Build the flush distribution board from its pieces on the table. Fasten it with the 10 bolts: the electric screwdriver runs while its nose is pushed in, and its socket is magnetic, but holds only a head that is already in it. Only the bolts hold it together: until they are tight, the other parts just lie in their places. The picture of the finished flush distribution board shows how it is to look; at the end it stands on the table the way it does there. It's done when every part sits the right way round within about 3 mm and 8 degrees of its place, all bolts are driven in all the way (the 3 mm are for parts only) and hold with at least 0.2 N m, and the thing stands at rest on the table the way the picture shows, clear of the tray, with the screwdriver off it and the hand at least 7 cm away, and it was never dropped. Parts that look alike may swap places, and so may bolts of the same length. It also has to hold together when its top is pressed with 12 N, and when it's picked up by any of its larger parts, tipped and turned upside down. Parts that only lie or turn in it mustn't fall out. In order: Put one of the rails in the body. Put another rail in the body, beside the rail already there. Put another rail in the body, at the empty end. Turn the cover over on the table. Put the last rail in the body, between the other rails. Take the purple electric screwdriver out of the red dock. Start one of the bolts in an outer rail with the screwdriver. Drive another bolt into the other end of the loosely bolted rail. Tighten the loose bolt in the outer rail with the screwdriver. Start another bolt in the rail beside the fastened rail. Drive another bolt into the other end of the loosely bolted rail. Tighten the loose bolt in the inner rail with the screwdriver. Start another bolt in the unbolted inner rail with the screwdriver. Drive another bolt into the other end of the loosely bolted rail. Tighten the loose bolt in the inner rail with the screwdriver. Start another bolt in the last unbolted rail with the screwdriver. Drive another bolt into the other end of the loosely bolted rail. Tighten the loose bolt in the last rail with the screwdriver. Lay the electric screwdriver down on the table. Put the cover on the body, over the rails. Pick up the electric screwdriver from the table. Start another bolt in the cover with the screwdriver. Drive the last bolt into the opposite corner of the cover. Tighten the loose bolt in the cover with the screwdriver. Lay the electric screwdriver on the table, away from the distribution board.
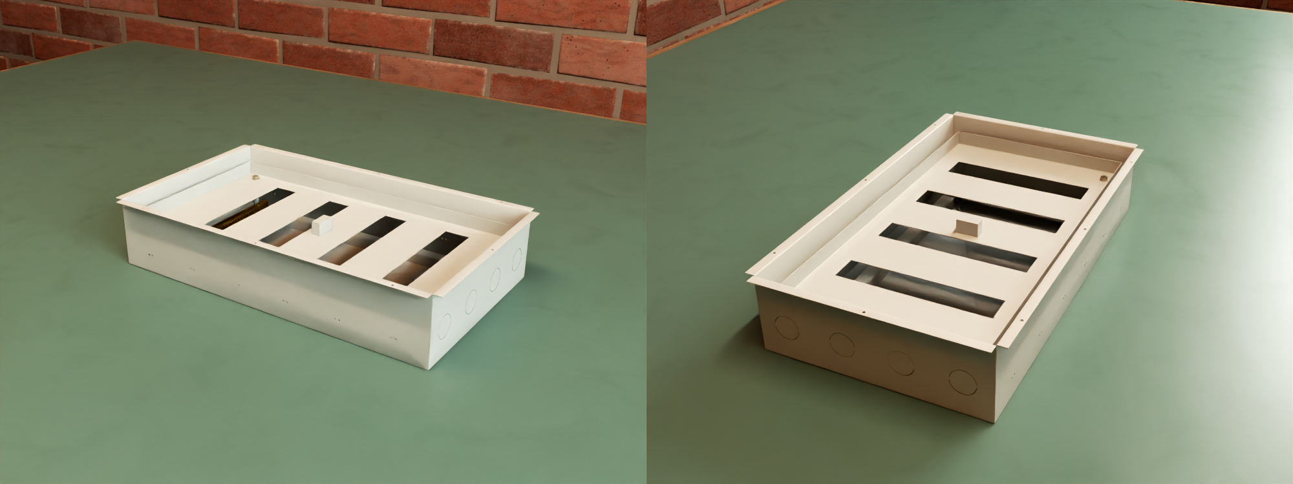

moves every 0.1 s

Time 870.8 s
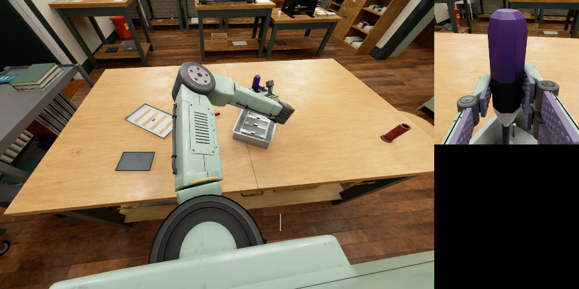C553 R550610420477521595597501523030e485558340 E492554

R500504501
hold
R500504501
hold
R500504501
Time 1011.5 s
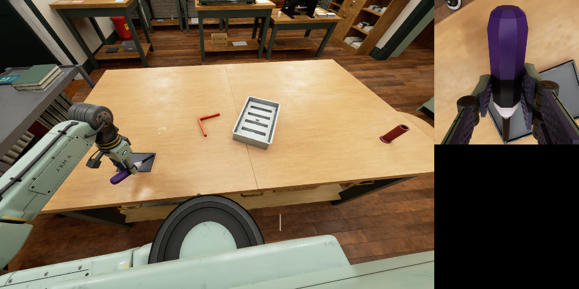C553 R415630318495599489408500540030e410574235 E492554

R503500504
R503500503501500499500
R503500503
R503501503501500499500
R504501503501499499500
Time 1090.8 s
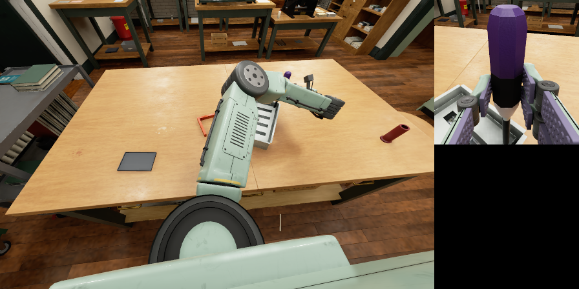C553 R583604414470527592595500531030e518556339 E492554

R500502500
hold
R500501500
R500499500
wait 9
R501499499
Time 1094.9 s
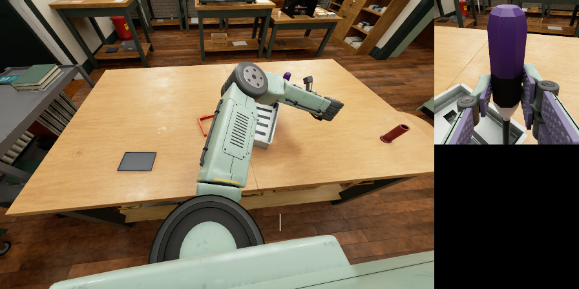C553 R583605413470526592595500531030e518557339 E492554

R502503501
R502502500
R501501499
R500501498
R499502499
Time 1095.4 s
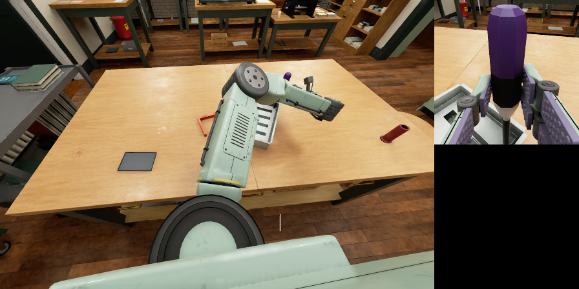C553 R583605413470526592595500531030e519557339 E492554

hold
R499502500
R499502500
R499502501
R499502502
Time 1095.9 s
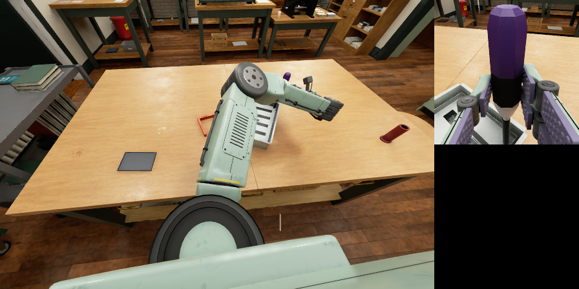C553 R582605414470526592595500531030e518557339 E492554

R500502502
R501502502
R502502501
R502502500
R501501499
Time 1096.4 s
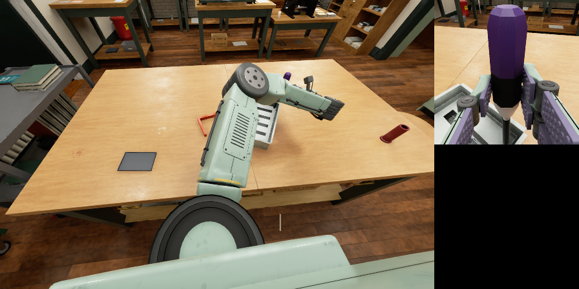C553 R583605414470526592595501531030e519558339 E492554

R500501498
R499501498
R498502498
hold
hold
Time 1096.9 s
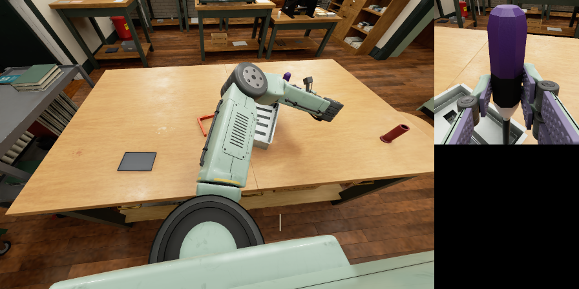C553 R582605413471525592595499531030e518557339 E492554

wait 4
R500502500
R500503501
R500504500
R500506500
R500507500
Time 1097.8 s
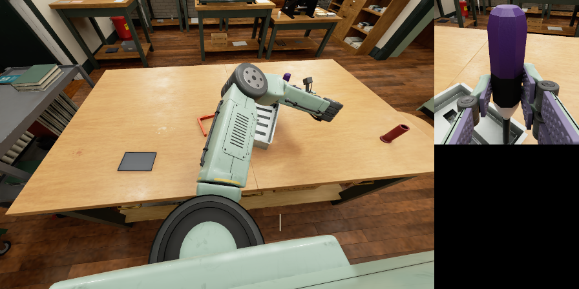C553 R583606413470526592595500531030e518558339 E492554

R500506500
R500506500
hold
R501506500
hold
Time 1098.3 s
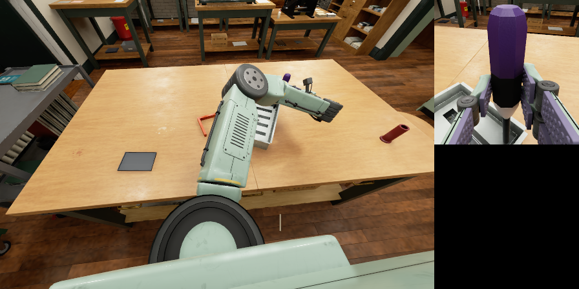C553 R583606413470525592595500531030e519558339 E492554

R500506500
hold
hold
R500506500
hold
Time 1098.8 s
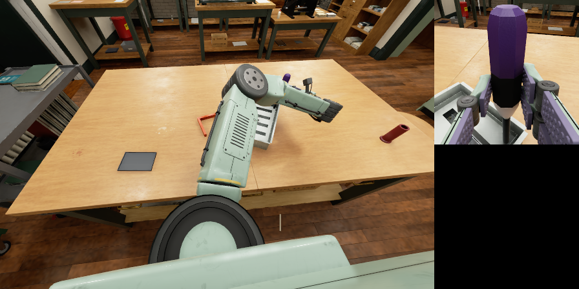C553 R583606413470525592595500531030e519558339 E492554

R500506500
hold
hold
hold
R500506500
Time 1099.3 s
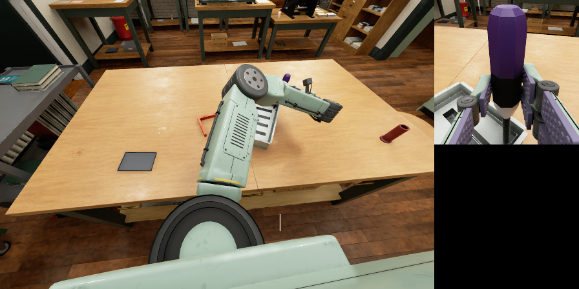C553 R583606413470525592595500531030e519559339 E492554

hold
hold
hold
hold
hold
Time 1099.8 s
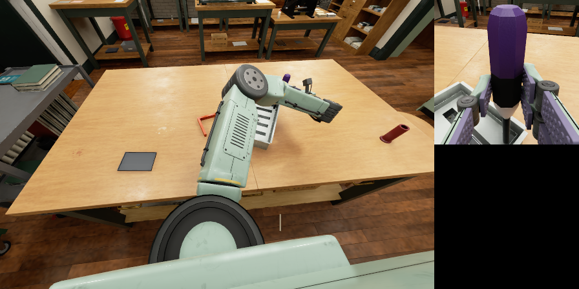C553 R583607413470525592595500531030e519559339 E492554

R499506500
hold
hold
R500505500
hold
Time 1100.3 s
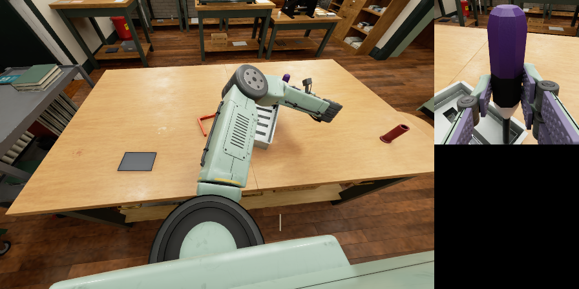C553 R583607413470526592595499532030e519559339 E492554

hold
hold
hold
hold
hold
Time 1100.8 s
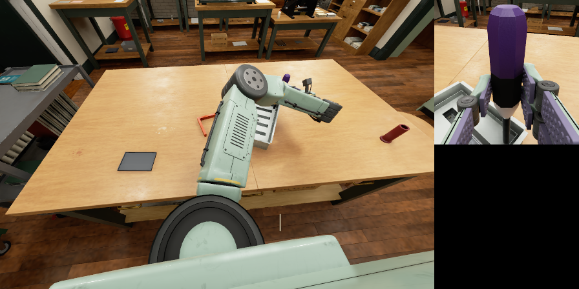C553 R583607413470525592595500531030e519559339 E492554

hold
hold
R500504500
R500503500
R500501501499499500500
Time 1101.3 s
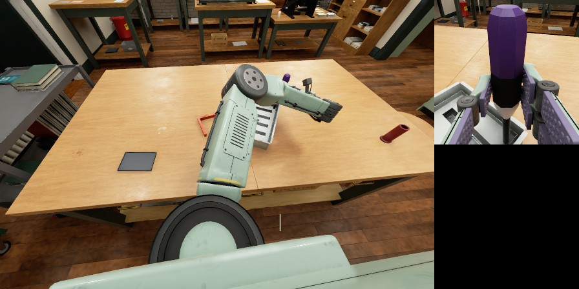C553 R583606413470526592595500531030e518559339 E492554

R501500500499497500500
R501500500499497500500
R500500500499498500500
R500498500
R500495500
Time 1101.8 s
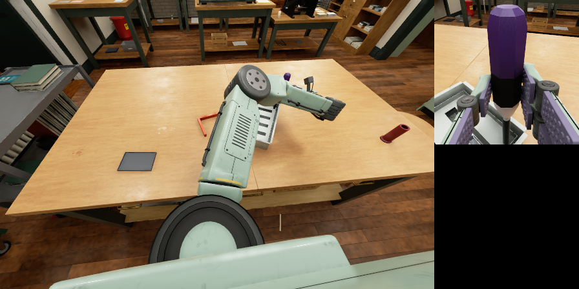C553 R583606413467526591594500534030e520559339 E492554

R500493500
hold
hold
hold
hold
hold
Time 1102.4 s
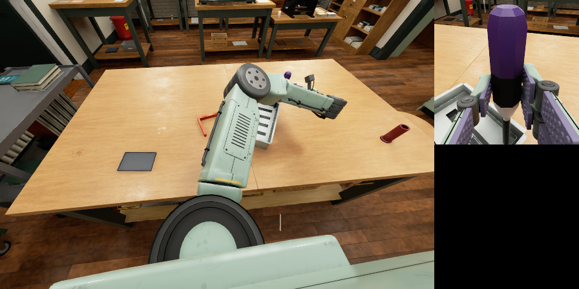C553 R583604413467527590594500534030e520558339 E492554

hold
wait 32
R500491499e501493498
R499482498
R489480489
R475487478
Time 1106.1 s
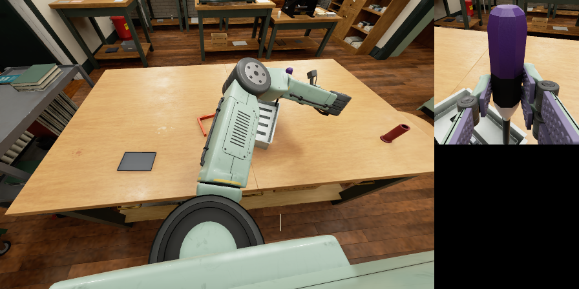C553 R581598411467527590594500534030e517553338 E492554

R464494470500501500500e464479500
R459497467
R456499465500501500500
R454501463e460483494
R454500464500500501500
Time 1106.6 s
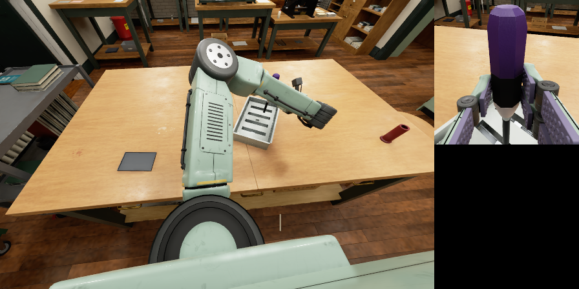C553 R560597394470527592595500531030e496544337 E492554

R453501462500500501500
R454500462500501500500
R456499463e457500492
R458499465500500500500
R460501467500500500500
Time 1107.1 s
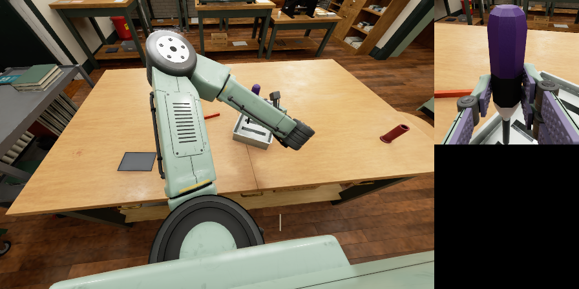C553 R537598375472527592596500529030e475540332 E492554

R469501475501500501500
R480503484
R490504492500500500500
R496502497
hold
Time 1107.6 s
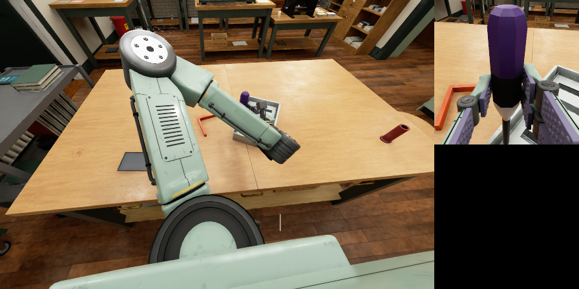C553 R527599367473527593596500528030e467539328 E492554

hold
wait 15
R500501500
R501506500
R501510500
R501510501
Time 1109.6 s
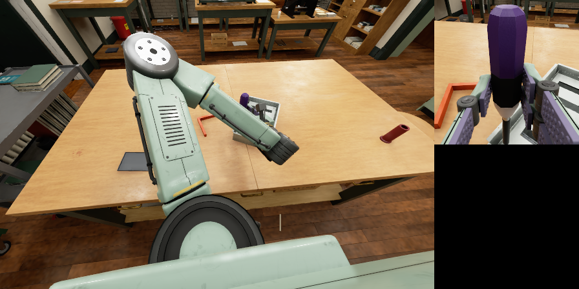C553 R528601367473527593596500528030e468540330 E492554

R500508501
R500504500
R500502499
hold
hold
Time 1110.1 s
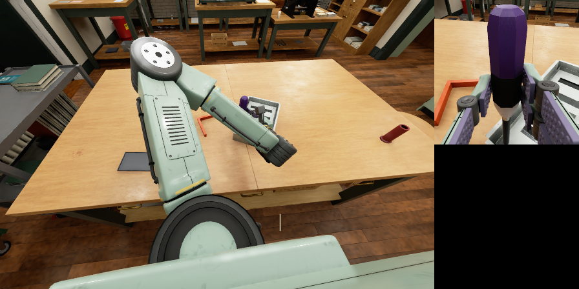C553 R528604367473527592596500528030e469542331 E492554

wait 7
R500500500
R499501500
R500502500
R500502500
R500502500
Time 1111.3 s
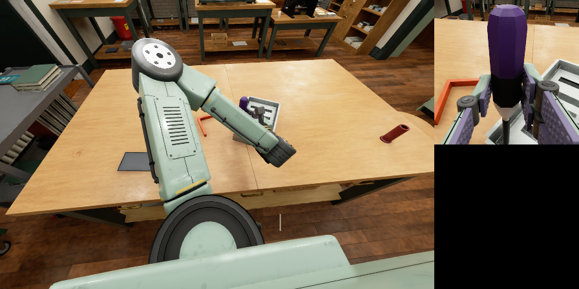C553 R528605367473527592596500528030e469543331 E492554

R500502500
R500502500
R500499500
hold
hold
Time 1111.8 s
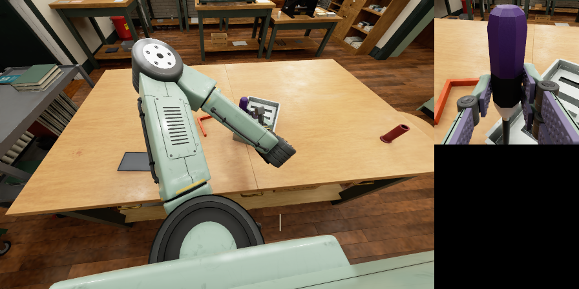C553 R528605367473527592596500528030e469543331 E492554

R500498500
hold
R500499500
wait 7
R499500499
hold
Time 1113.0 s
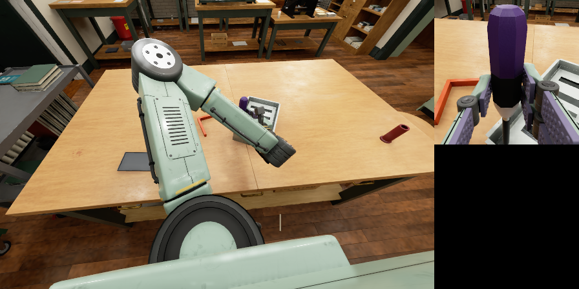C553 R527605367473527592596500528030e469543331 E492554

R499500500
R500499501
R501499501
hold
R502499499
